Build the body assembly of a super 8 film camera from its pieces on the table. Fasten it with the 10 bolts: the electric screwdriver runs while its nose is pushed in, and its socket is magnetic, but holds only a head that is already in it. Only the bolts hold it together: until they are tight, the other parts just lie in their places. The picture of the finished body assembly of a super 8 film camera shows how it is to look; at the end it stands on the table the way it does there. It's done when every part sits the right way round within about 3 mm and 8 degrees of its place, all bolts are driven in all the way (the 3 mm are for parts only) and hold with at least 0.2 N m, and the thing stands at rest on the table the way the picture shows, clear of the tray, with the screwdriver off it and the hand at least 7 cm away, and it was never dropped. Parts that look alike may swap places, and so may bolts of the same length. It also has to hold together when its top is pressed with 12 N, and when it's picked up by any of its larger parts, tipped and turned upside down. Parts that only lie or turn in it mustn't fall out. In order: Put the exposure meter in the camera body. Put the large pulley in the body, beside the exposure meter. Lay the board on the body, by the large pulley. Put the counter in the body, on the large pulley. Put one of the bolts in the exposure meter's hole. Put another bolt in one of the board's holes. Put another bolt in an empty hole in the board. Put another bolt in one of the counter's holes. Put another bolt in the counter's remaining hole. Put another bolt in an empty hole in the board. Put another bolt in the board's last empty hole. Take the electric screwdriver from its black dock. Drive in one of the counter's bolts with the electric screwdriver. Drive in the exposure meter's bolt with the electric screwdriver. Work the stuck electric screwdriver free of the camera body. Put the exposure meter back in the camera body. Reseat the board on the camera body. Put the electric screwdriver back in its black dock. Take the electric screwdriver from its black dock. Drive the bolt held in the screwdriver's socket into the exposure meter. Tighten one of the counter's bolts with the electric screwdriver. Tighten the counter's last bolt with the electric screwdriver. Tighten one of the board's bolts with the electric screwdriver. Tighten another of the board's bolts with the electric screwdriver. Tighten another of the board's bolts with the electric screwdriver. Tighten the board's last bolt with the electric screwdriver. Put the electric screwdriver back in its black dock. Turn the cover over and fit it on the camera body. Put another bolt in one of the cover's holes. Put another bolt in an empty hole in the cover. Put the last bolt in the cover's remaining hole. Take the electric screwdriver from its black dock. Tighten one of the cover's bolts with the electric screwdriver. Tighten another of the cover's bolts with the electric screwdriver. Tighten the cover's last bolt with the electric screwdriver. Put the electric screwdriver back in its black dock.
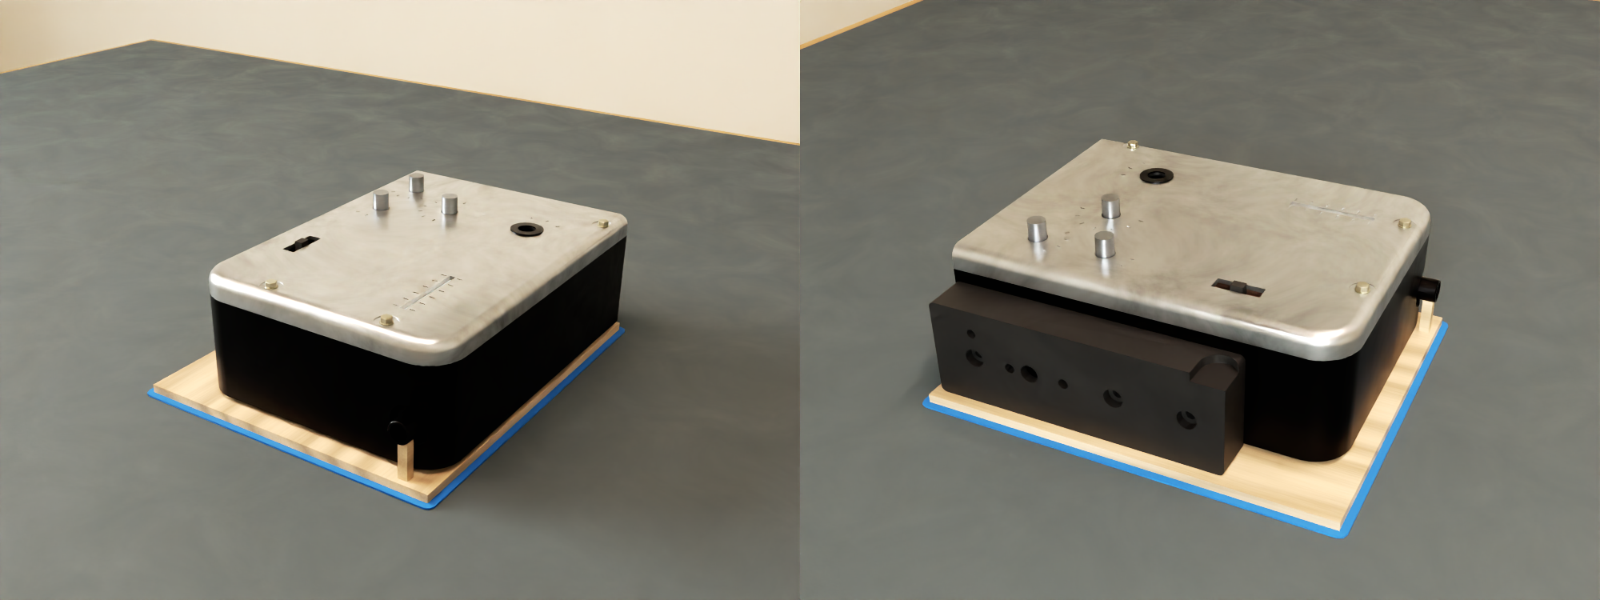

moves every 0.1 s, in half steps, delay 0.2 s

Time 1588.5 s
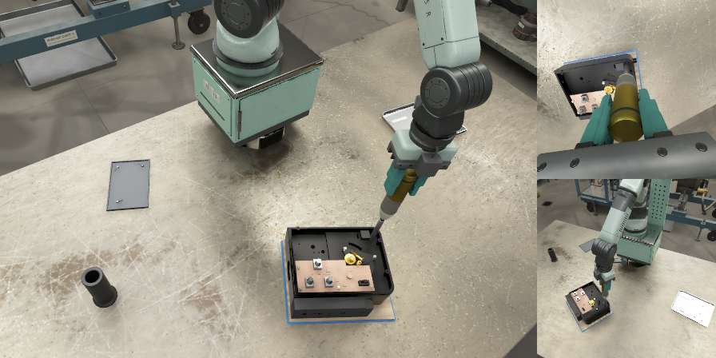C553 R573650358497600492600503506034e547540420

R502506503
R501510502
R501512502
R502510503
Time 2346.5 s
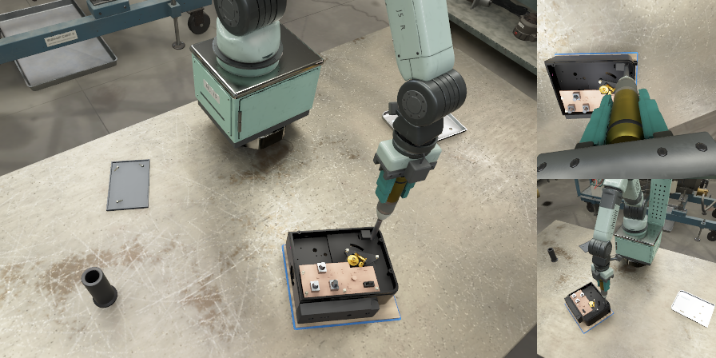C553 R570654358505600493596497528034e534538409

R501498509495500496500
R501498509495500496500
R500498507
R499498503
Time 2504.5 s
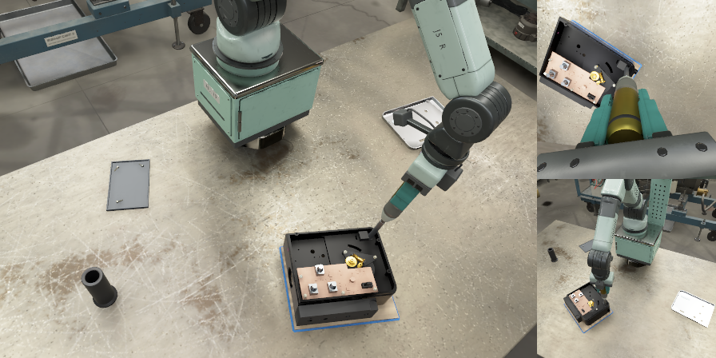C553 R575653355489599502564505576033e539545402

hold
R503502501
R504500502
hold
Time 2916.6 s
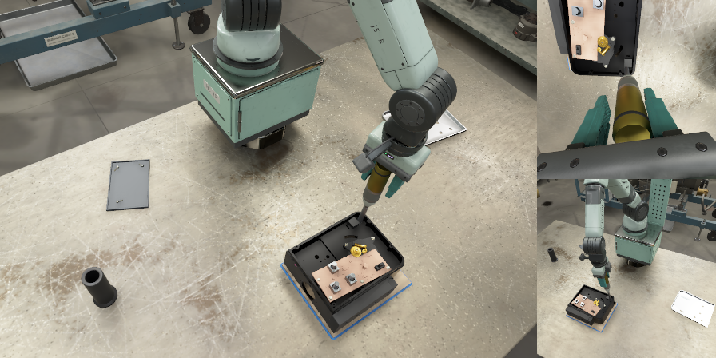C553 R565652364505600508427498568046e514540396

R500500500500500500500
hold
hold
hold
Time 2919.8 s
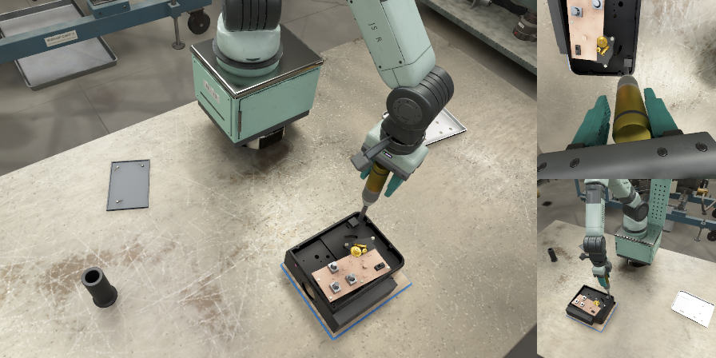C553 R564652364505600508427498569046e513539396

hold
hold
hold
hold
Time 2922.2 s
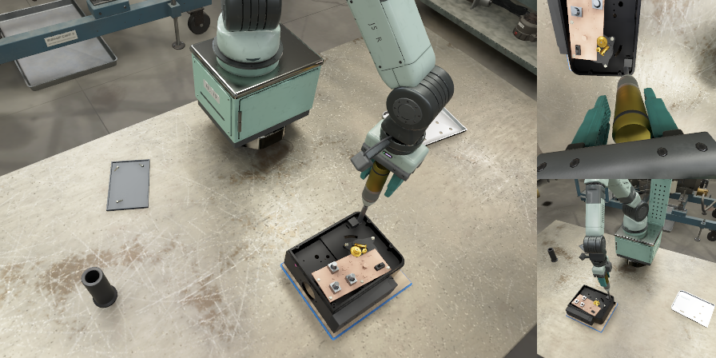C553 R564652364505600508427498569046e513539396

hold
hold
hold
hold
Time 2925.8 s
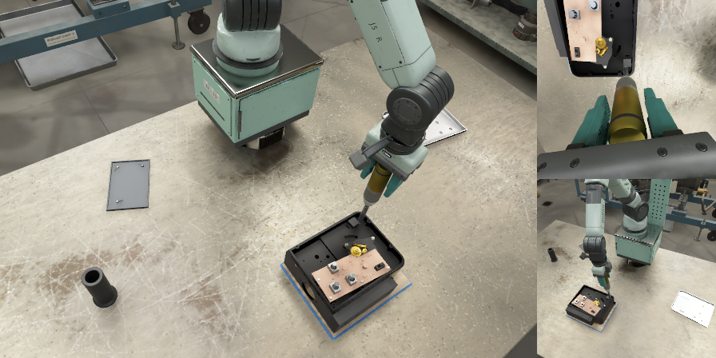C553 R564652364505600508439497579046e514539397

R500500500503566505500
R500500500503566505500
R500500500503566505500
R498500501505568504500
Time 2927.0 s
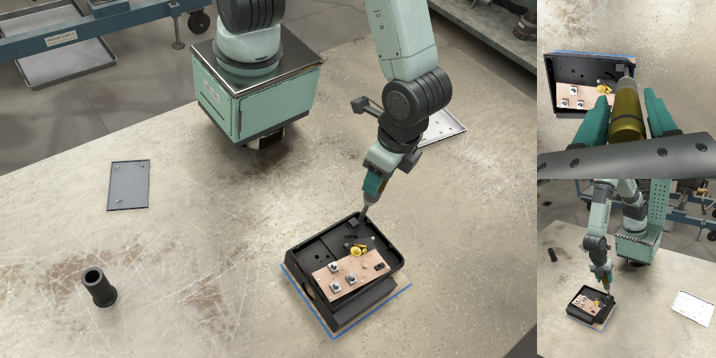C553 R564652363506600507570491571046e523537405

R499502503505568504500
R501500502505566504500
R500500500505566504500
R498500501503566505500
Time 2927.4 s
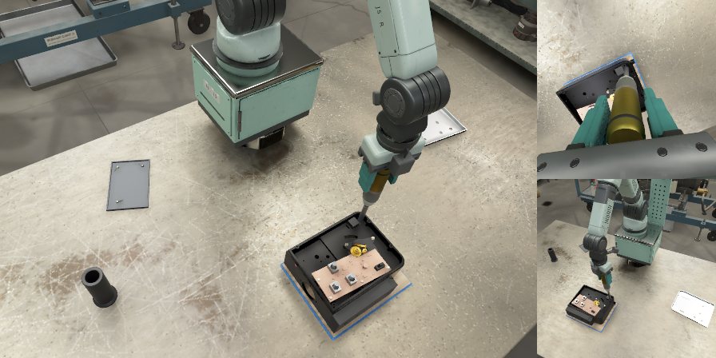C553 R564652364507600506596492528046e526536407

R498500501503566505500
R500500500504566502500
R500500500504548502500
R501500502501522502500
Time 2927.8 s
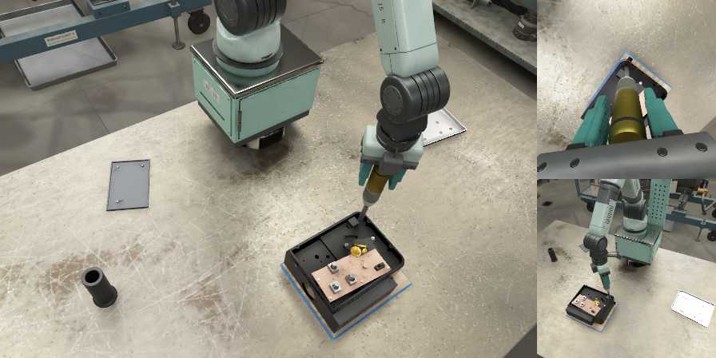C553 R563652364507600506596495472046e530536410

R500500500
hold
hold
hold
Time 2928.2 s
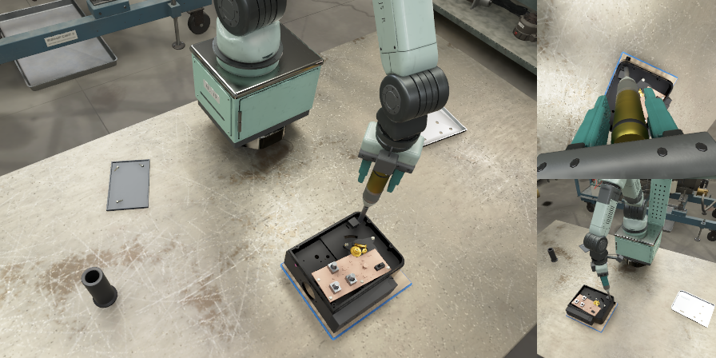C553 R563652364507600505593496462046e531536411

hold
hold
hold
hold
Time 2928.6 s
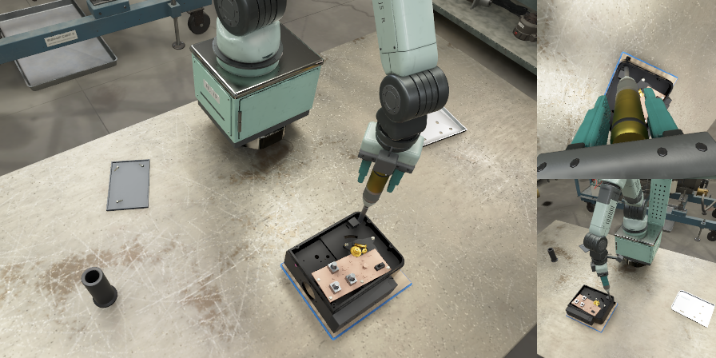C553 R563652364507600505593496463046e531536411

hold
hold
hold
hold
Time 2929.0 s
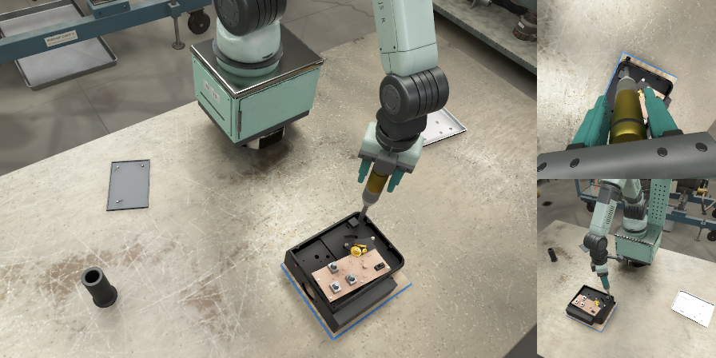C553 R563652364507600505593496463046e531536411

hold
hold
hold
hold
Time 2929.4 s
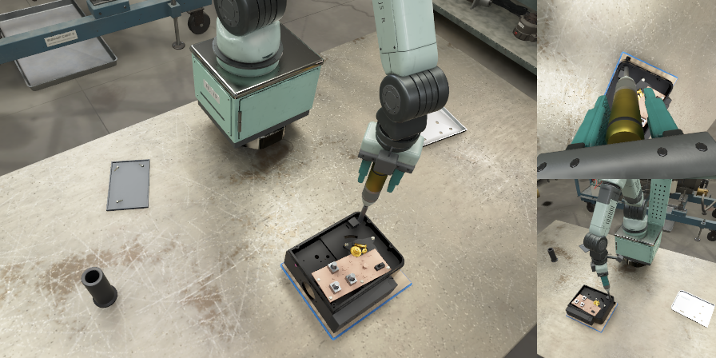C553 R563652364507600505593496463046e531536411

hold
hold
hold
hold
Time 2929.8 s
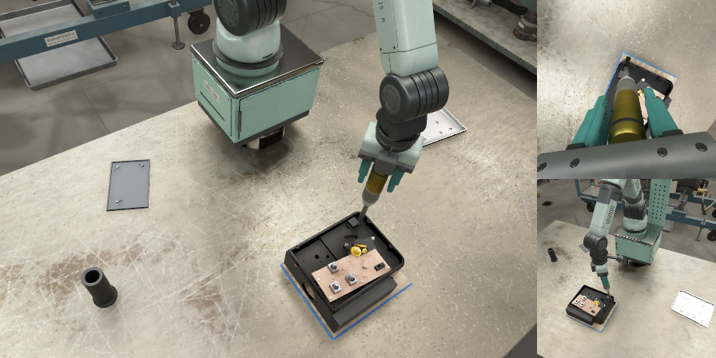C553 R563652364507600505593496463046e531536411

hold
R502500499
R505500497502500503500
R508500497503500505500
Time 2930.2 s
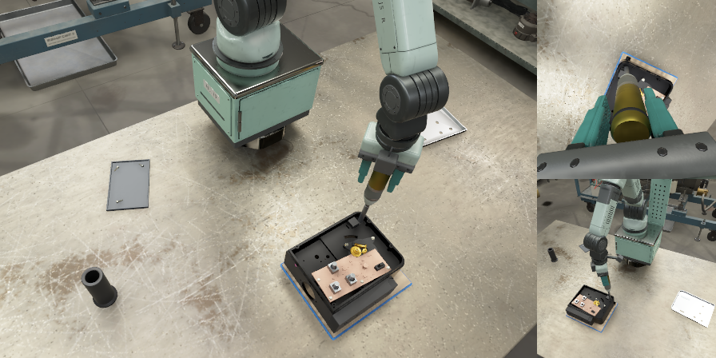C553 R563652364507600505593496463046e531536411

R508500497503500505500
R507500496503498505500
R507500496
R508500495500500504500
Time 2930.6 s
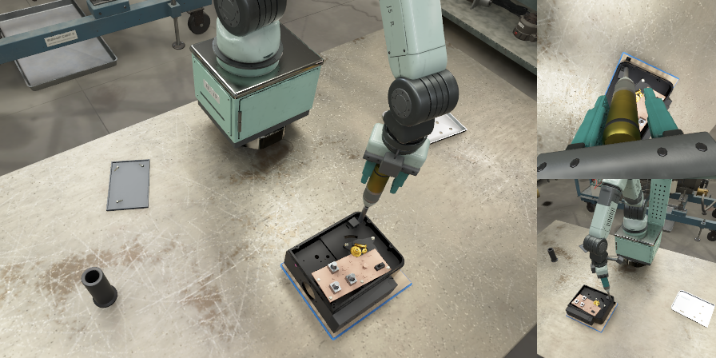C553 R565652363503600508593500463046e534538410

R510500496501500506500
R510500496503500505500
R511500495503500505500
hold
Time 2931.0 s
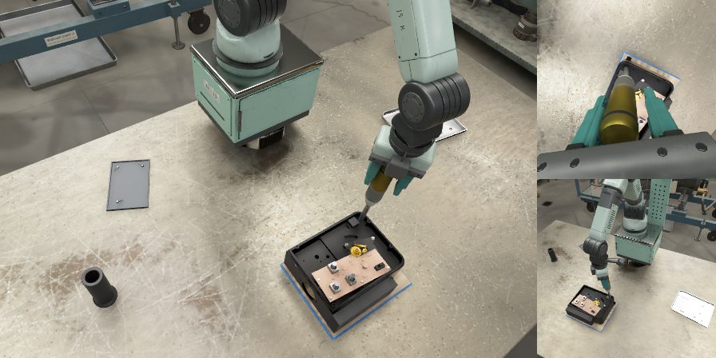C553 R566652362500600509593503463047e535539409

R506500499499500503500
R503500498
R503500498
hold
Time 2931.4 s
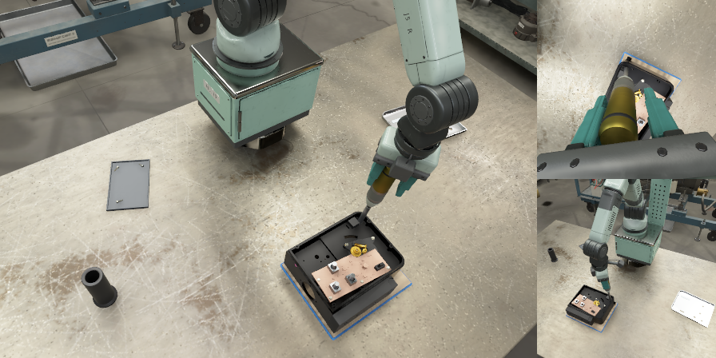C553 R567652362498599510593506463047e537540409

hold
hold
hold
hold
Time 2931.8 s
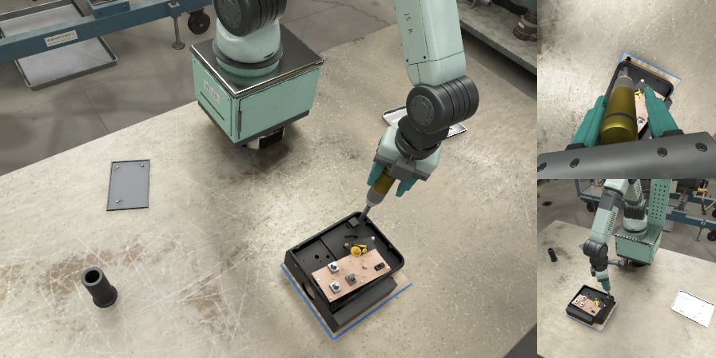C553 R567652362498599510593506463047e537540409

hold
hold
hold
hold
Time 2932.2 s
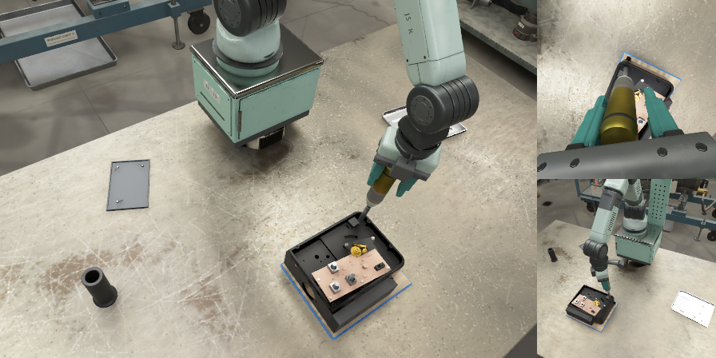C553 R567652362498599510593506463047e537540409

hold
hold
hold
hold
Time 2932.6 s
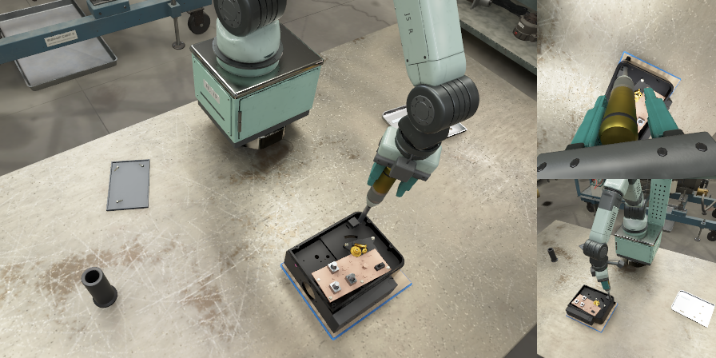C553 R567652362498599510593506463047e537540409

hold
hold
hold
R503500501500490500500
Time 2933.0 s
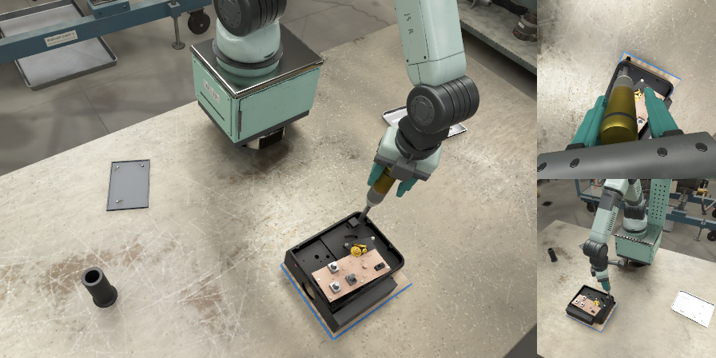C553 R567652362498599510593506463047e537540409

R504500502500476500500
R507500503500468500500
R507500503500468500500
R505500504500468500500
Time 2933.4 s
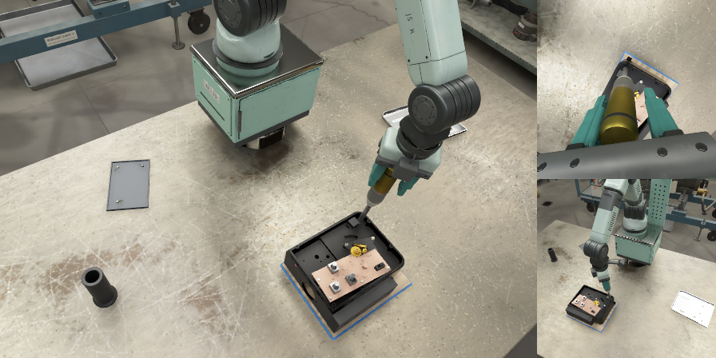C553 R568652362497599509596505474047e537540409

R505500504499466503500
R507500503499466503500
R507500503500466500500
R507500503500476500500
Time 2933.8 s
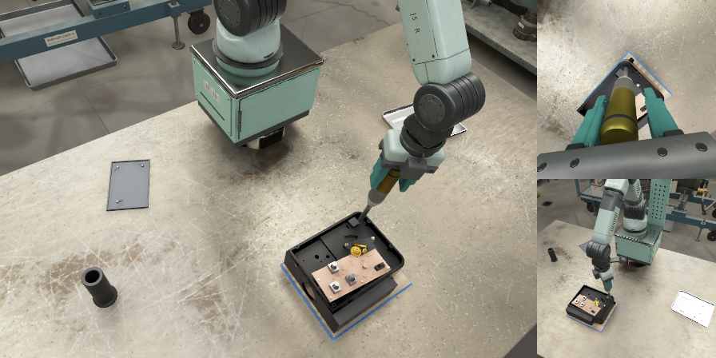C553 R569652363494599508600506498047e537540408

hold
hold
hold
hold
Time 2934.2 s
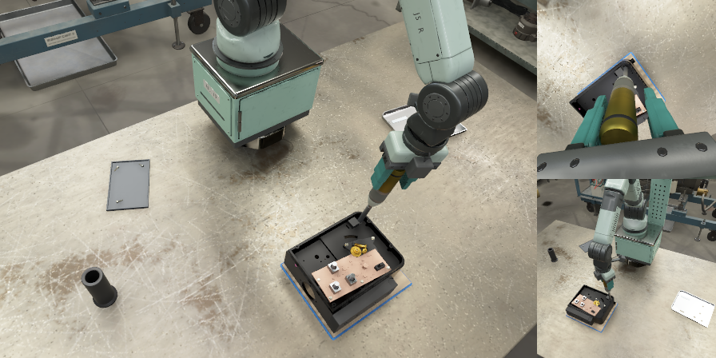C553 R569652363493599508599506511047e537540408

hold
hold
hold
hold
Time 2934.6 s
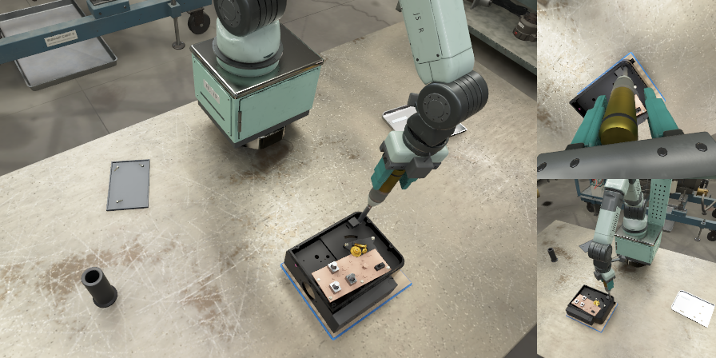C553 R569652363493599507599506511047e537540408

hold
hold
hold
hold
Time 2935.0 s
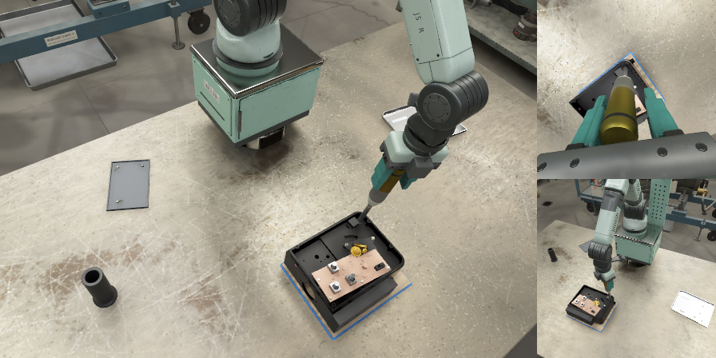C553 R569652363493599507599506511047e537540408

hold
hold
hold
hold
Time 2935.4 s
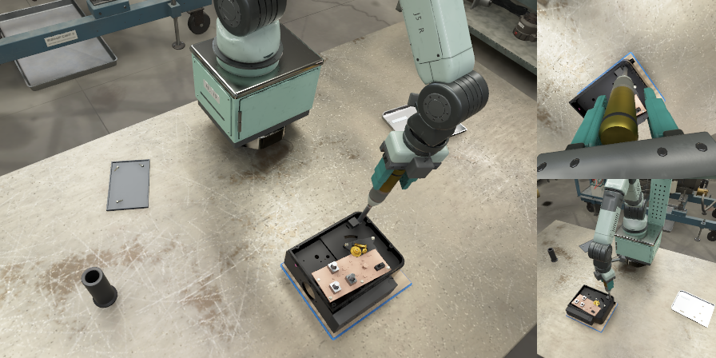C553 R569652363493599507599506511047e537540408

hold
hold
hold
R501500502500496500500
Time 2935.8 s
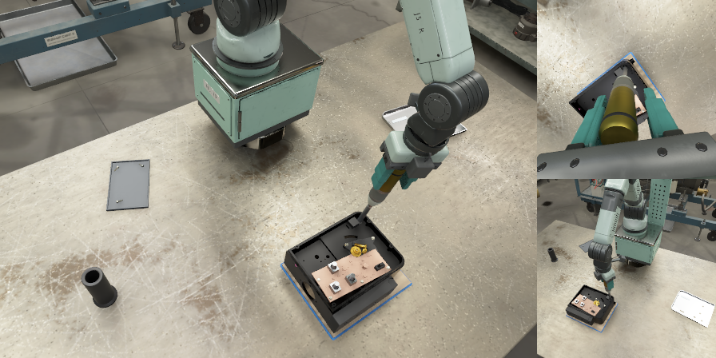C553 R570652363493599507599506511047e537540408

R501500502500484500500
R502500503500474500500
R503500505500470500500
R501500506500468500500
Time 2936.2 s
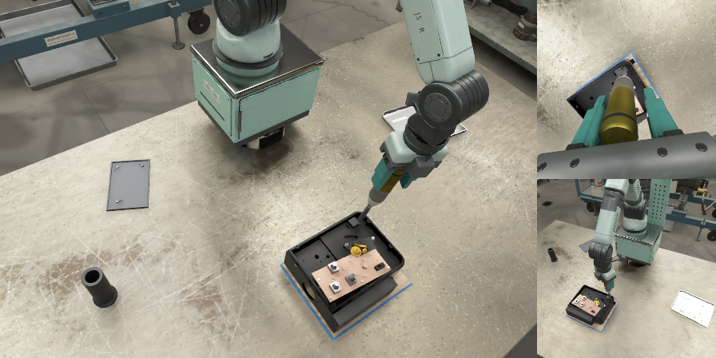C553 R570652363493599507598506519047e537540408

R501500506500468500500
R503500505498470501500
R503500505498470501500
R503500505500468500500
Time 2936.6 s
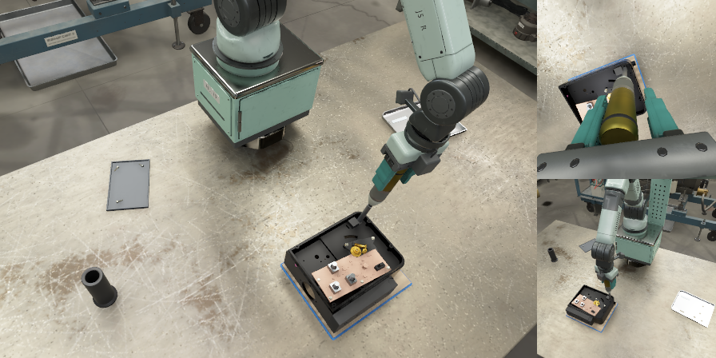C553 R570652365492600505591506541047e536540408

R503500505500468500500
R503500505501472502500
R502500503501484502500
R501500502
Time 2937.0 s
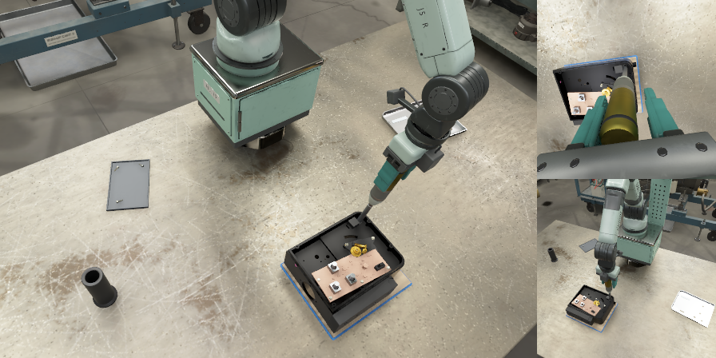C553 R571652365491600503580506560047e535539408

hold
hold
hold
hold
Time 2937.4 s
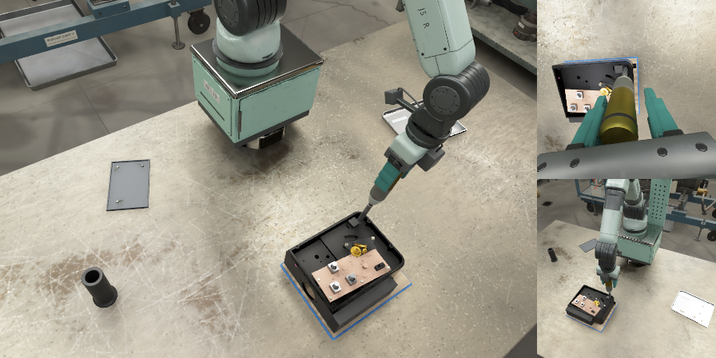C553 R571652366490599503577506564047e535539408

hold
hold
hold
hold
